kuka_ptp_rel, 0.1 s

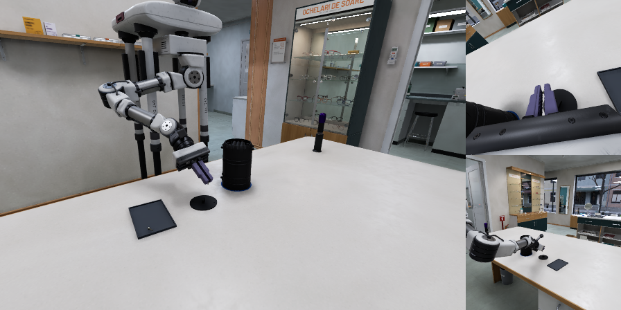R joints 100 79 -110 116 -145 25 53, 740 -244 83, 85 7 -53, -3 -99 -17, 6. Torso joints 653. Base. Camera 1242 -581 377, -71 62 -34, 65 76 3

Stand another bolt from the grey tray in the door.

PTP_REL {A1 0.44, A2 -4.13, A3 -0.26, A4 -2.05, A5 -0.99, A6 -1.11, A7 -5.80}
GRIP(3.6)
SET_torso({t1 1.3})
